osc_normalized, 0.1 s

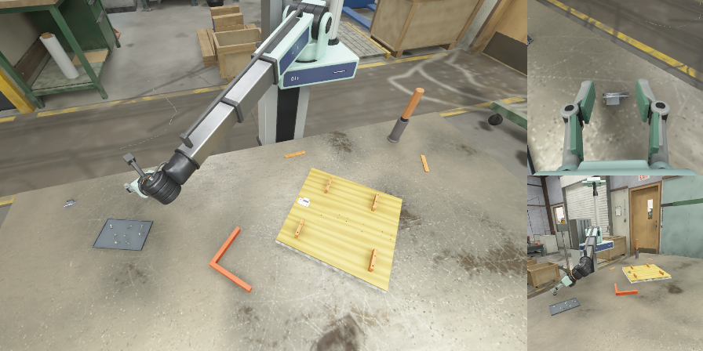R 439 -727 43, -67 -54 -51, -63 78 0, 49. Base. Camera 1029 -439 670, -61 16 -77, 26 96 -1

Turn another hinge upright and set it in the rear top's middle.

[0.002, -0.001, -0.008, 0.000, 0.000, 0.013, -0.02, 0.000, 0.000, 0.000]
